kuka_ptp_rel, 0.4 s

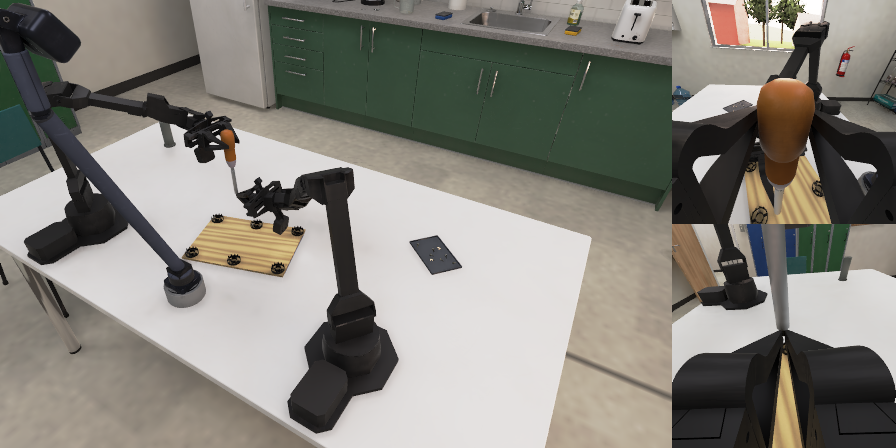R joints 52 22 109 113 45 47, 284 38 895, -8 96 -26, 100 8 -2, 1. L joints 43 -2 110 96 53 71, 283 38 1068, -10 -99 -12, -99 10 0, 37. Camera -491 -757 1633, 68 40 -62, 52 -86 0

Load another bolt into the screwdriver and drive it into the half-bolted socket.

R: PTP_REL {A1 -0.13, A2 0.00, A3 0.00, A4 0.00, A5 0.00, A6 0.00}
R: GRIP(0.0)
L: PTP_REL {A1 6.02, A2 -5.39, A3 6.14, A4 11.08, A5 -17.66, A6 -7.05}
L: GRIP(32.4)
